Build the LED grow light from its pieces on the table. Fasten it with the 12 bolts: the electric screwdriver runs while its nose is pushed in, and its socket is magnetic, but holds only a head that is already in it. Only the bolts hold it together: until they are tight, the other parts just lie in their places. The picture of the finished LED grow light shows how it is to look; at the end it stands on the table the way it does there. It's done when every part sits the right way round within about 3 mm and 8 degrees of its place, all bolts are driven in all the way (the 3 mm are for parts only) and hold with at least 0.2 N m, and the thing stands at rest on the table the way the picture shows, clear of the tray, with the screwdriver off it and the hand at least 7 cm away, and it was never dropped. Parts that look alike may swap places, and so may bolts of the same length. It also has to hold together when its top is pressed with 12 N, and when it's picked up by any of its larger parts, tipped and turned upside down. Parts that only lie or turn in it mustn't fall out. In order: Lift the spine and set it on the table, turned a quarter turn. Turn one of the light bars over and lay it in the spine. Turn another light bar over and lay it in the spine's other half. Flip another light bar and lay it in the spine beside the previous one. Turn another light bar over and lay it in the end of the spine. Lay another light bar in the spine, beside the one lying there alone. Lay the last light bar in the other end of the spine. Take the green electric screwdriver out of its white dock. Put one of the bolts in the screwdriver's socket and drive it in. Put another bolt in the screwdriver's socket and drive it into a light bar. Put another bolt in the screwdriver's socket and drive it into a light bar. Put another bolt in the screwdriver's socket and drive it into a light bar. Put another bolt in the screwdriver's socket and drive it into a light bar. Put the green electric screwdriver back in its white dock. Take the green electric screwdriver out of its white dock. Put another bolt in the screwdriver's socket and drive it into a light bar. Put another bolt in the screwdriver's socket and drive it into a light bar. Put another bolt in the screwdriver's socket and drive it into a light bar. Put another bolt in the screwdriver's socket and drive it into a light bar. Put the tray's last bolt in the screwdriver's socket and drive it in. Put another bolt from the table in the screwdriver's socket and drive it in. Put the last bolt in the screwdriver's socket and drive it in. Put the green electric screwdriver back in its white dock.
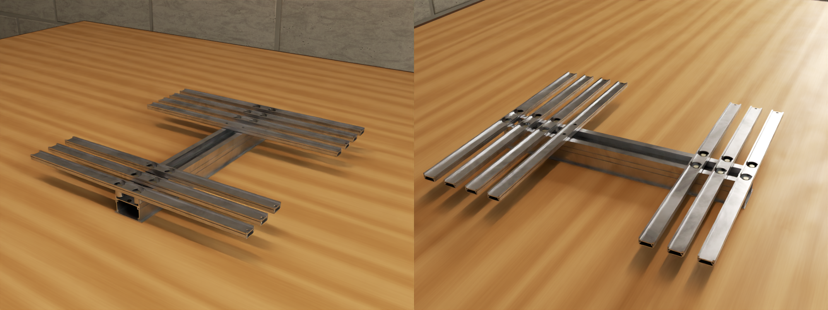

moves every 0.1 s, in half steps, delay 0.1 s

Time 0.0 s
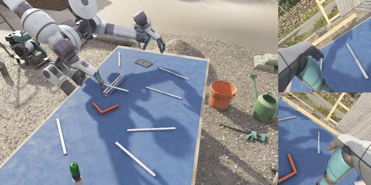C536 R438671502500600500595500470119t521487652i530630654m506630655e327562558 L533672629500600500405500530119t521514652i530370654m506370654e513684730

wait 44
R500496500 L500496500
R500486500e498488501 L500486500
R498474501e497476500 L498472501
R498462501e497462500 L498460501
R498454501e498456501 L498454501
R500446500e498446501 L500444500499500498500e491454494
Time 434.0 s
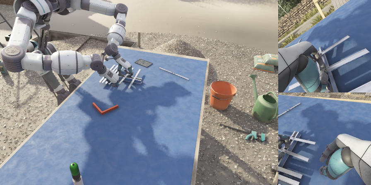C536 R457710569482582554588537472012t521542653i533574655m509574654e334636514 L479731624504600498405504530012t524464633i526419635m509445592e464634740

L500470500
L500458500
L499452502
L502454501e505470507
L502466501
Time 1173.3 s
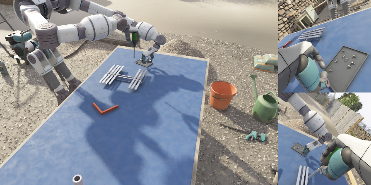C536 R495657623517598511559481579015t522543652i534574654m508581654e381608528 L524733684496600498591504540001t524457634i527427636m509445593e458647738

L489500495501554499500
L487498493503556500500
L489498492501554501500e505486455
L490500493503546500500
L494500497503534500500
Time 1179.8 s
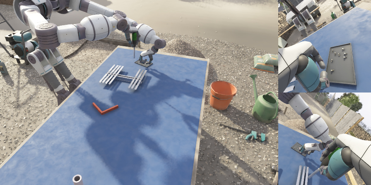C536 R495657623517598511559481579015t522543652i534574654m509581654e381608528 L521734683496600500599504487001t524457634i527427636m509445593e460645727

L502504510500494500500
L502506513500494500500
L500508511500494500500
Rt501523492 L502506510
L502506510500496500500
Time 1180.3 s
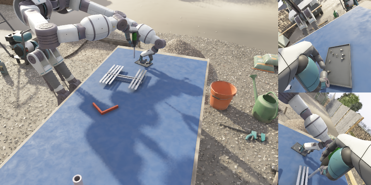C536 R495657623517598511559481579015t522543652i534574654m509581654e381608528 L521735686496600500600504491001t524457634i527427636m509445593e459646729

L502506510500494500500
Rm500486494 L500508511500494500500
Rt501522492i498492497 L500508508500496500500
L499510507500496500500
L500510503
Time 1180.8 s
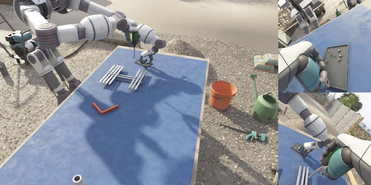C536 R495657623517598511559481579015t522542652i534574654m509581654e381608528 L521737688496600500600504496001t524457634i527427636m509445593e459647730

L500508503
L500506500
L500504500
L500504500
L500504500
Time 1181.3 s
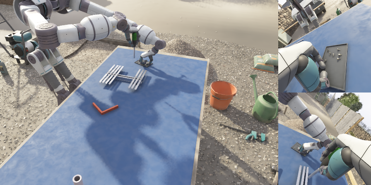C536 R495657623517598511559481579015t522542652i534574654m509581654e381608528 L521739688496600500600504496001t524457634i527427636m509445593e459648729

hold
L499502499
Ri498492498 L500504500
hold
L500500500
Ri498492497 Lt501499500
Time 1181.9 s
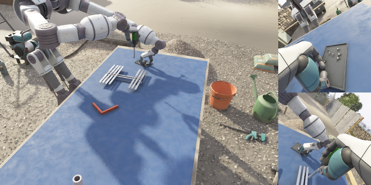C536 R495657623517598511559481579015t522542652i534574654m509581654e381608528 L521739688496600500600504496000t524457633i527427635m509445593e459648728

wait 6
Rt501521492
Li500501500
Rm499487494 L500502500
Rt501522492 Lt500497500i501503500
Rm499486494 Lt500495500i501505500
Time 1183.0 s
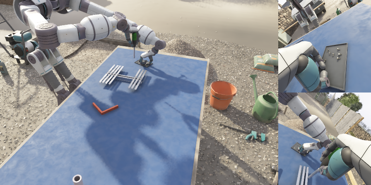C536 R495657623517598511559481579015t522542652i534574654m508581654e381608528 L521739688496600500600504496000t525455633i527428635m509445593e459648728

Rt501523491
Lt500496500i500505500
Lt500501500i499500500
Ri498491497m500485494 Lt500499499i500502499m500500497
Rt501523491 Lt500498499m500501496
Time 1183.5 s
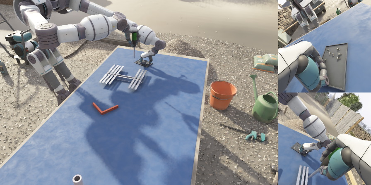C536 R495657623517598511559481579015t522543652i533574654m508581654e381608528 L521739688496600500600504496000t524452633i528433635m509445593e459648728

Lm500501496
Lm500500496
hold
Lm500500498
hold
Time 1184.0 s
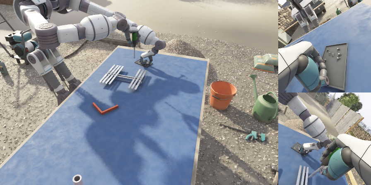C536 R495657623517598511559481579015t522543652i533574654m508581654e381608528 L521739688496600500600504496000t524451633i528433635m509446586e459648728

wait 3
Lt500499500i500500501m500500502
Lt500501500i500499500m500500503
Lt500503500i500497500m500501504
Lt500503500i499496500m500500503
Lt500503500
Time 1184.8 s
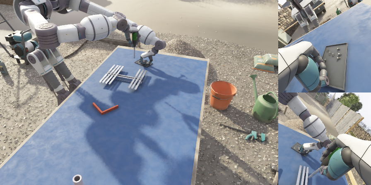C536 R495657623517598511559481579015t522543652i533574654m508581654e381608528 L521739688496600500600504496000t524453633i528431635m509446591e459648728

Lt500503500i500497500
Lt500504500i500497500
hold
hold
Lt500502501
hold
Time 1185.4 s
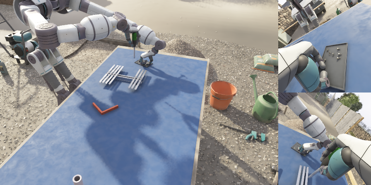C536 R495657623517598511559481579015t522543652i533574654m508581654e381608528 L521739688496600500600504496000t524457633i527427635m509446591e459648728

Lt500501501
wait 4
Lt500500501
hold
hold
Rt500523491
L500500500
L500496500t500499500
L500492500
L499488499m500500501
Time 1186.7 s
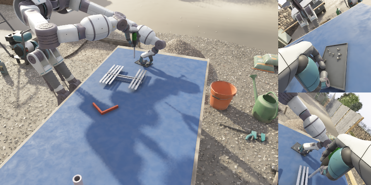C536 R495657623517598511559481579015t522543652i533574654m508581654e382608528 L521738688496600500600504496000t524456634i527427635m509446591e459648729

L498486493
L498484487
L498484482m500500501
L500486480i500500501
L500488480
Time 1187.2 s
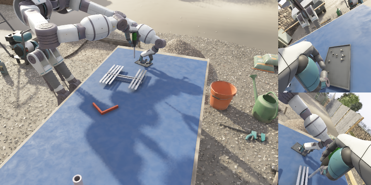C536 R495657623517598511559481579015t522543652i533574654m508581654e381608528 L521734684496600500600504496000t524456634i527427635m509446593e459646729

L498490484
L498494490
hold
hold
hold
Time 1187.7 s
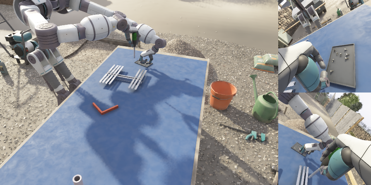C536 R495657623517598511559481579015t522543652i533574654m508581654e381608528 L521733683496600500600504496000t524456634i527427636m509446593e459646727

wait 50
Rm500486494
hold
hold
L500500503
L500504506500498500500
L500506508500496500500
L499508510500496500500
L500506511500496500500
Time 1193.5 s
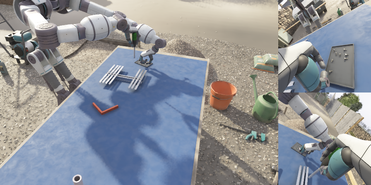C536 R495657623517598511559481579015t522543652i533574654m508581654e381608528 L521734684496600500600504497000t524456634i527427636m509446593e459646728

L499506510500496500500
L500506508501496499500
L500508508501496499500
L502506510500496500500
L502508510
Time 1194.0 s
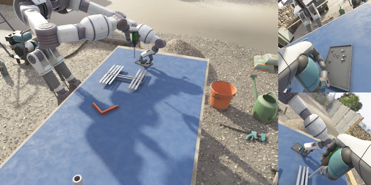C536 R495657623517598511559481579015t522543652i533574654m508581654e381608528 L521736686497600501600503501000t524456634i527427636m509446593e459647730

L502508507500498500500
L500510503
L499508501
L499506499
L500504500
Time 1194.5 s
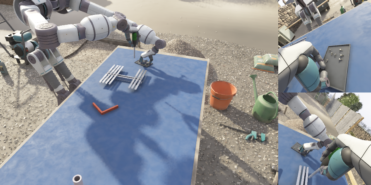C536 R495657623517598511559481579015t522543652i533574654m508581654e381608528 L521738688496600501600504502000t524456634i527427636m509446593e458648729

L500504500
hold
L500504500
hold
L500504500
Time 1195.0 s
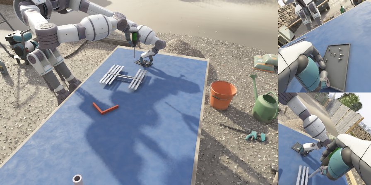C536 R495657623517598511559481579015t522543652i533574654m508581654e381608528 L521739688496600501600504502000t524456634i527427635m509446593e458648728

L500500500i499500500
hold
hold
hold
hold
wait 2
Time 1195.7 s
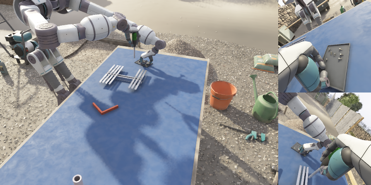C536 R495657623517598511559481579015t522543652i533574654m508581654e381608528 L521739687496600501600504502000t524456634i527427635m509446593e458648728

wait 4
L500502500t500498500i500502500
Lt500495500i501505500
hold
Lt500496500i501505500
Lt500501500i499500500
Lt500499499i500501499m500500498
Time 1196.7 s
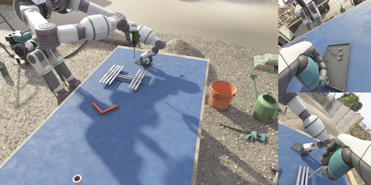C536 R495657623517598511559481579015t522543652i533574654m508581654e381608528 L521739687496600501600504502000t524452633i528433635m509446593e458649728

Li500501499m500500497
Lt500498499m500500496
Lm500500496
hold
Lm500500498
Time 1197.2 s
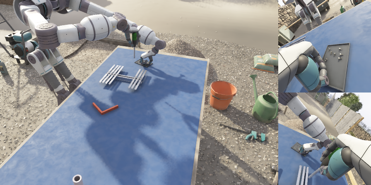C536 R495657623517598511559481579015t522543652i533574654m508581654e381608528 L521739687496600501600504502000t524451633i528433635m509446587e458649728

hold
hold
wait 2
Lt500499500m500500501
Lt500501500i500499500m500500503
Lt500503501i500497501
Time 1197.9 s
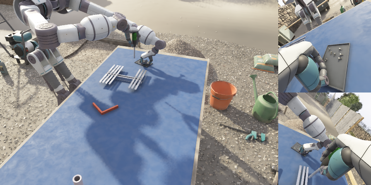C536 R495657623517598511559481579015t522543652i533574654m508581654e381608528 L521739687496600501600504502000t524451633i528432635m509446588e458649728

Lt500505501i499494501m500500503
Lm500500503
Lt500503500
Lt500502500
hold
hold
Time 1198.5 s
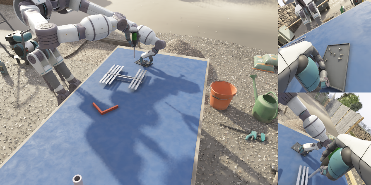C536 R495657623517598511559481579015t522543652i533574654m508581654e381608528 L521739687496600501600504502000t524457633i527427635m509446592e458649728

Lt500501500
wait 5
Li500498501
hold
Ri498490496
L499500501
L499498501i499499501
Rt501524491m500485494 L500494500
Rt501525491 L500490497
L500486494m500500501
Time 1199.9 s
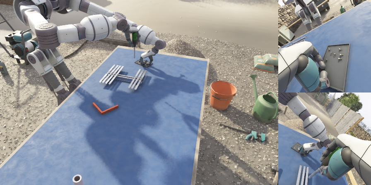C536 R495657623517598511559481579015t521543652i533574654m508581654e381608528 L521739688496600501600504502000t524457633i527426636m509446592e458648729

L500484492i500501499
Rt501524491 L500484486
L498484482
L500486480
Ri499491497 L501488482
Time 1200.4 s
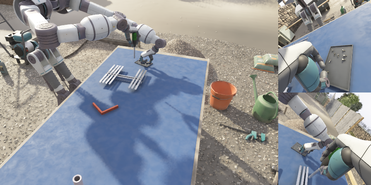C536 R495657623517598511559481579015t521543652i533574654m508581654e381608528 L521735684497600501600503502000t524457633i527427635m509446593e459647729

Rm500486494 L501492487
L500496492
Rt501523491i498491497
hold
hold
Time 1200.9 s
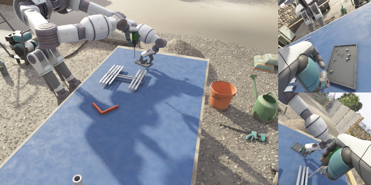C536 R495657623517598511559481579014t521543652i534574654m508581654e381608528 L521733682496600501600504502000t524457633i527427635m509446593e459646727

hold
hold
hold
hold
hold
hold
hold
hold
hold
hold
hold
hold
hold
hold
hold
hold
hold
hold
hold
hold
hold
Rt502523491
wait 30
L500500503
L500502506500498500500
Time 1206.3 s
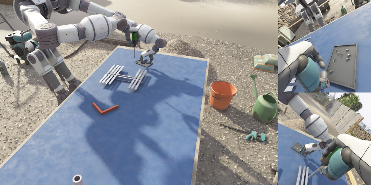C536 R495657623517598511559481579014t522543652i534574654m508581654e381608528 L521733682496600501600504502000t524457633i527427635m509446593e459646727

L500504508
L499506510500496500500
L500506511
L500508511499496499500
L500506508
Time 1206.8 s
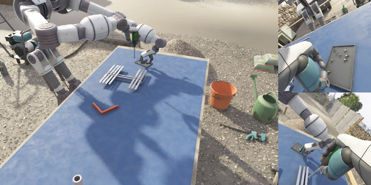C536 R495657623517598511559481579014t522543652i534574654m508581654e381608528 L521735685497600500600503505000t524457633i527427635m509446593e459647729

L499508510500498500500
L500506508499498501500
L500508508
L500510506500498500500
L499510504
